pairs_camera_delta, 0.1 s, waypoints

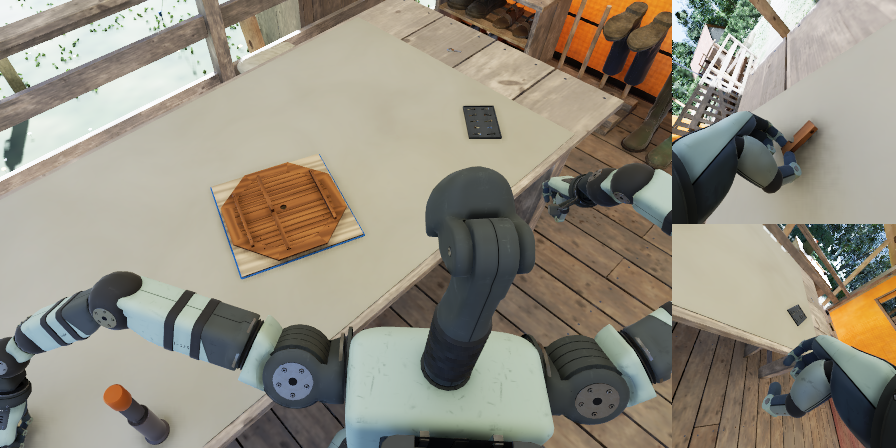R 474 -32 1073, 3 62 79, -11 -78 61, 17, tips 14 19 91, 14 60 91, 6 37 62, -8 34 55. L -615 417 949, 4 61 79, 27 -77 58, 3, tips 14 -27 90, 15 -49 91, 5 -37 55, -8 -34 50. Base. Camera 994, -4 -62 -79

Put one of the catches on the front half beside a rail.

R: position x=+1 y=+0 z=+0 rotation rx=+0.8 ry=+0.2 rz=-0.5 grip=+1 thumb thumb_x=+0 thumb_y=-1 thumb_z=+0 index index_x=+0 index_y=+0 index_z=+0 middle middle_x=+0 middle_y=+0 middle_z=-1 ring ring_x=+0 ring_y=+0 ring_z=+0 | L: position x=+0 y=-5 z=-6 rotation rx=+0.6 ry=-0.1 rz=+0.1 grip=-3 thumb thumb_x=+0 thumb_y=-6 thumb_z=-2 index index_x=+1 index_y=+6 index_z=-3 middle middle_x=+0 middle_y=+0 middle_z=-2 ring ring_x=+0 ring_y=-1 ring_z=-2 | base forward=+0 left=+0 turn_left=+0.0
